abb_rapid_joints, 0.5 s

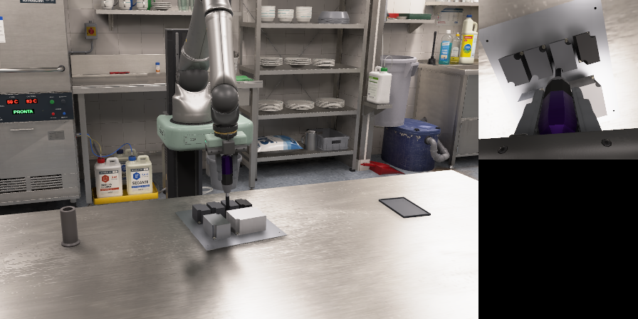R joints -2 35 -6 116 12 34 -7, 485 -8 149, -6 6 -100, 9 99 5, 31. Torso joints 585. Base. Camera 1755 -408 595, -91 31 -29, 32 95 2
MoveAbsJ [-2.4,34.9,-6.0,115.6,12.0,33.9,-7.5], vmax, fine, tool0;
g_MoveTo 30.7;
Set_torso [584.9];
Set_base [0.0,0.0,0.0];

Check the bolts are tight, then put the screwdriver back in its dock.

MoveAbsJ [0.1,35.0,-2.6,115.3,8.0,33.5,-17.9], vmax, fine, tool0;
g_MoveTo 0.0;
